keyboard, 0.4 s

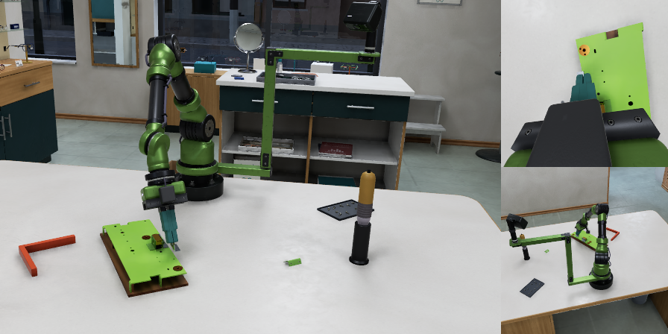R -160 535 1113, 23 90 -38, -91 6 -40, 0. Camera 612, 1 31 95, 100 -4 0

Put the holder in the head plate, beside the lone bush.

> a6 f12 s3 k1 q1 j1
